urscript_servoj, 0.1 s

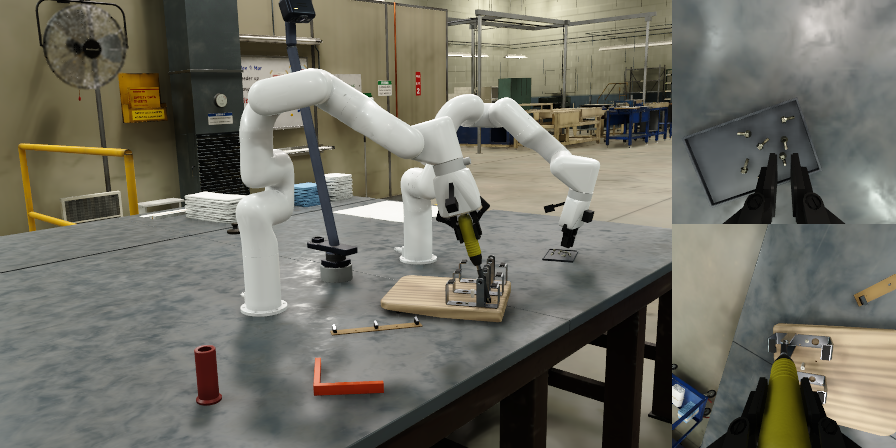R joints 16 3 18 120 -5 41 102, 509 -35 220, 25 12 -96, -87 -42 -28, 33. L joints -65 30 24 109 -25 56 154, 413 697 52, -22 0 -98, 1 100 0, 14. Camera 1361 -1286 538, -71 68 -19, 69 72 -4
servoj([0.2761, 0.0541, 0.3221, 2.0951, -0.0868, 0.7214, 1.7765]) # right
rq_move(162) # right
servoj([-1.1265, 0.5227, 0.4235, 1.8950, -0.4393, 0.9798, 2.6831]) # left
rq_move(216) # left

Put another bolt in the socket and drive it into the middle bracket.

servoj([0.2762, 0.0518, 0.3221, 2.0949, -0.0868, 0.7228, 1.7771]) # right
rq_move(255) # right
servoj([-1.2114, 0.4627, 0.4465, 2.0030, -0.3120, 0.7795, 2.7166]) # left
rq_move(208) # left
